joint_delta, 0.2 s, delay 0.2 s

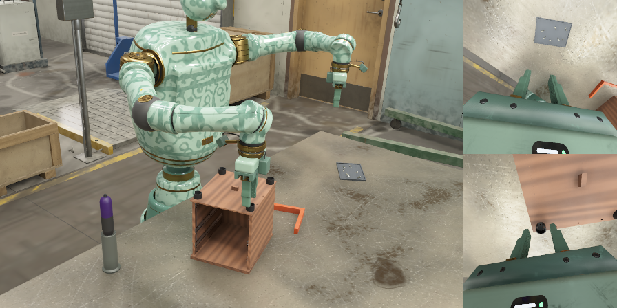R joints 88 39 -71 62 -144 121 139, 606 -343 221, 0 0 -100, -34 94 0, 40. L joints 107 74 -92 107 -125 117 23, 441 402 266, 0 -1 -100, 49 -87 0, 36. Torso joints 311. Base. Camera 1248 -1213 809, -58 71 -40, 77 64 3

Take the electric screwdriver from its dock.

R521599466613549504288500 L501498499499499503499500 B500500500
